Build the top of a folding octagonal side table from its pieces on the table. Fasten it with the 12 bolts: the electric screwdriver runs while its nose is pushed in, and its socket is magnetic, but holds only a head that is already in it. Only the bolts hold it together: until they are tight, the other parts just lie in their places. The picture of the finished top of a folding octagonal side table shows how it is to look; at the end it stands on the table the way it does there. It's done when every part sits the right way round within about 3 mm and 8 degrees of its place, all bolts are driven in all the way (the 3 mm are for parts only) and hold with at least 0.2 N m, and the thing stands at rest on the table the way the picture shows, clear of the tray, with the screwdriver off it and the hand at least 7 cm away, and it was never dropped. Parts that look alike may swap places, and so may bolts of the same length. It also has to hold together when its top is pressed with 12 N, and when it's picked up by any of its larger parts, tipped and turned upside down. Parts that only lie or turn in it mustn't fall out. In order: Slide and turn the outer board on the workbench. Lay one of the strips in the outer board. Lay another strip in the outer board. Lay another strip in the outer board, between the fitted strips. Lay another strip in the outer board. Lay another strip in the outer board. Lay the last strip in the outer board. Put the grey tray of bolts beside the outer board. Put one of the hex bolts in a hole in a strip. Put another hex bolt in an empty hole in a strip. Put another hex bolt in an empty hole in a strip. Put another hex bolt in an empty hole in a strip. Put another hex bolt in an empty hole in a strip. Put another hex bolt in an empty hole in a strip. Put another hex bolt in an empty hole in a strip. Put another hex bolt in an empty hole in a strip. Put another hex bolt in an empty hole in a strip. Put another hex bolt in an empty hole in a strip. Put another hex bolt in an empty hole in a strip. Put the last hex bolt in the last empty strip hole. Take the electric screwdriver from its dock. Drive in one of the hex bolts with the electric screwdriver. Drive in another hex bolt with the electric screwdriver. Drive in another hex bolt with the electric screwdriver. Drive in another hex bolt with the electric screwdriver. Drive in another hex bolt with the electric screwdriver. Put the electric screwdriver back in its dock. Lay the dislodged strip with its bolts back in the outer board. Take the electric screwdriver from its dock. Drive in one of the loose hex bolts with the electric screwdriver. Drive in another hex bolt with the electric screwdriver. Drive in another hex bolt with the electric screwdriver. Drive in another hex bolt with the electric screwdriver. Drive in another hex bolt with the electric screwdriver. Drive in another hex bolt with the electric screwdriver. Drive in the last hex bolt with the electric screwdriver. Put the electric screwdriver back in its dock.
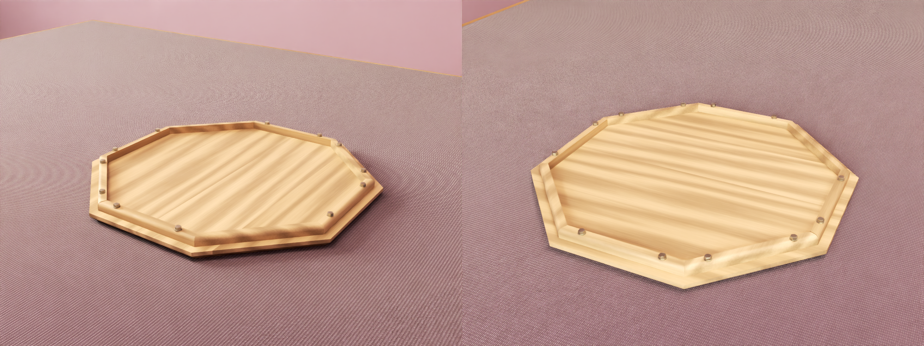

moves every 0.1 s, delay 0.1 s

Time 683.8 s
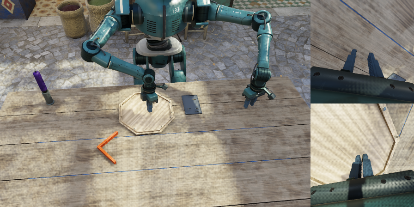C548 R488753464493598479549486414006e423667488 L624740465499600499409499458030e634655533

R447494479494495523500
R447493479495495522500
R451496481496496520500e499489500
R460502485497497517500
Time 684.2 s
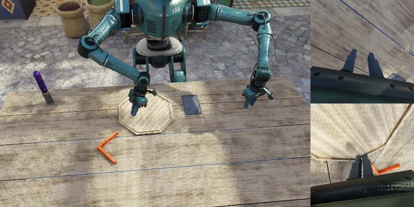C548 R466750455465589471558496419006e422662488 L624740465499600499409499458030e634655533

R474508491497497512500
R488514496499499506500
R497515499
R500510500500500500500
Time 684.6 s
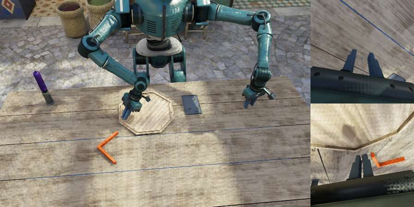C548 R459756452456584469560501420006e423664487 L625740465499600499409499458030e634655533

R501505501
R501502501
hold
hold
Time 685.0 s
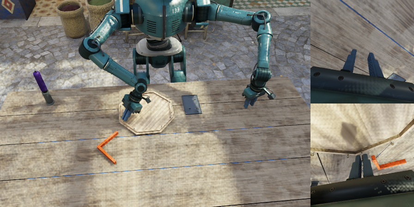C548 R459756453456584468560501420006e424665487 L625740465499600499409499458030e634655533

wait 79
R500501500
R500503500
R500504501
R500503501
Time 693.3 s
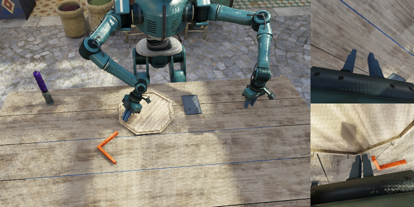C548 R459757453456584468560501420006e424666487 L625740465499600499409499458030e634655533

R500502501
R500502500
hold
R499501499
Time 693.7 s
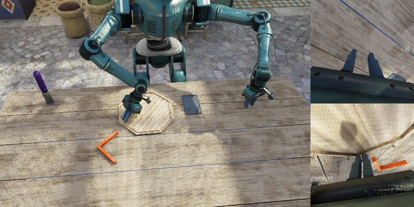C548 R459758453456584468560501420006e424666487 L625740465499600499409499458030e634655533

R500501499
R501501500
hold
R501501501
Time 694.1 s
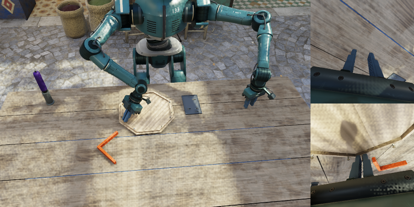C548 R459758453456584468560501420006e424666487 L625740465499600499409499458030e634655533

hold
R500500501
R499500500
R499500499
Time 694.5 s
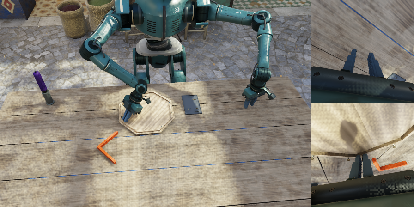C548 R459758453456584468560501420006e424666487 L625740465499600499409499458030e634655533

hold
hold
R501501500
hold
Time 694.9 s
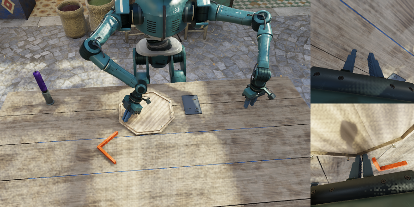C548 R459759453456584468560501420006e424667487 L625740465499600499409499458030e634655533

R500502500
R500502500
R500502500
R500502500
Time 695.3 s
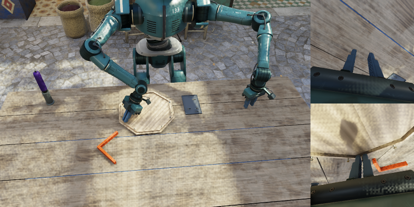C548 R459759453456584468560501420006e424667487 L625740465499600499409499458030e634655533

hold
R500501500
R500501499
hold
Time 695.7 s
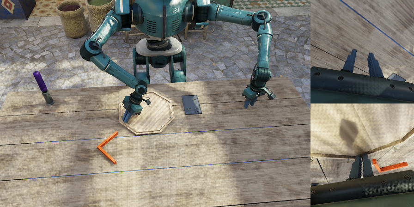C548 R459760453456584468560501420006e425667487 L625740465499600499409499458030e634655533

hold
hold
hold
hold
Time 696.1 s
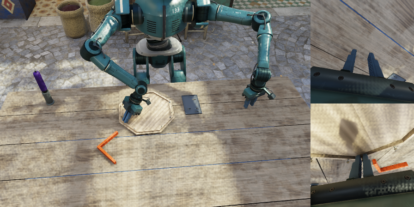C548 R459760453456584468560501420006e425667487 L625740465499600499409499458030e634655533

hold
hold
hold
hold
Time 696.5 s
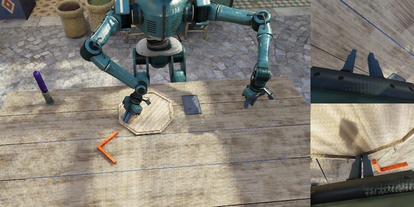C548 R459760453456584468560501420006e425667487 L625740465499600499409499458030e634655533

hold
hold
hold
hold
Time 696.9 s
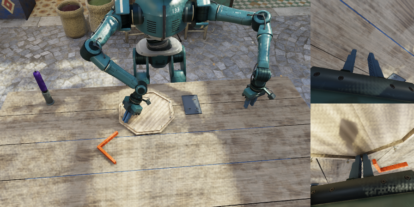C548 R459760453456584468560501420006e425667487 L625740465499600499409499458030e634655533

hold
hold
hold
hold
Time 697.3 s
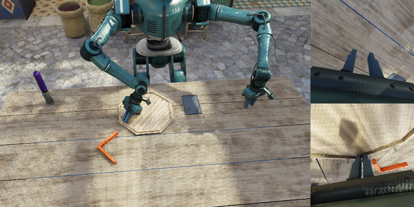C548 R459760453456584468560501420006e425667487 L625740465499600499409499458030e634655533

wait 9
R500500500500500500514
R500500500500500500507
hold
hold
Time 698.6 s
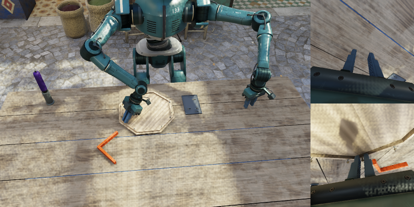C548 R459760453456584468560501420013e425667487 L625740465499600499409499458030e634655533

hold
R500496501
R501492501
R507485502500500498500
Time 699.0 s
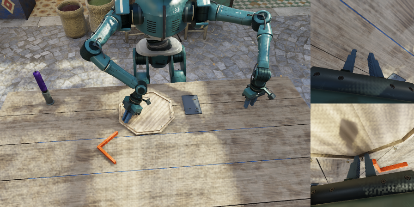C548 R459758453456584468560501420013e424666487 L624740465499600499409499458030e634655533

R514480505500501495500
R528483507501502489500
R542493508502503483511
R552500510503504479500
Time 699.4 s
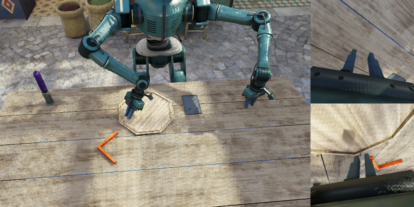C548 R468752455466589470558495419014e423664487 L624740465499600499409499458030e634655533

R555502511503504477500
R556501511503504476500
R555501512503504476500e506511499
R555500512504505477500
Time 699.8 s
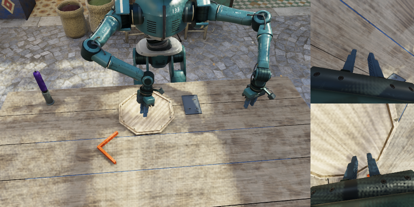C548 R491753459495597475549481415024e426669487 L624740465499600499409499458030e634655533

R556499511505504477500
R557499511506504477500
R557498511507504477500
R557497511508504478500
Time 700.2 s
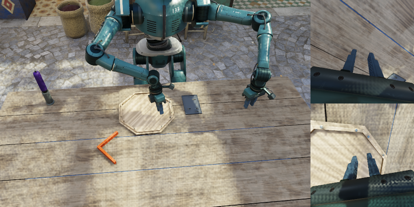C548 R518752465529594483534473410024e430676486 L625740465499600499409499458030e634655533

R556497511508504478500
R555497513509503478500e516521502
R554497513509503478500
R554496512509503478500
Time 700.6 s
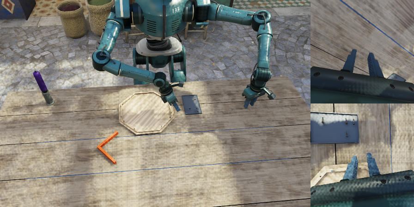C548 R541750470556583492521477405024e437685487 L624740465499600499409499458030e634655533

R554497511510503479500
R547501508509502482500
R536507507506501486500
R520513505503501492500
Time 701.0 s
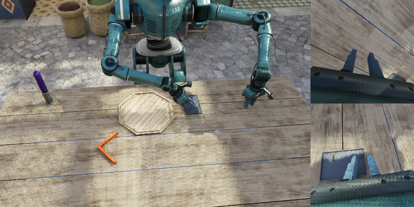C548 R561750474575566500513484402024e447696490 L625740465499600499409499458030e634655533

R507515503
R500512501500500499500
R498509500
R499504500
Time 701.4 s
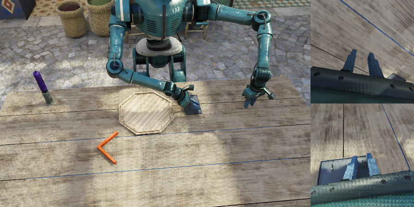C548 R563754475577564500513485402024e448700492 L624740465499600499409499458030e634655533

hold
hold
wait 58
R500501500500500500487
R500505500
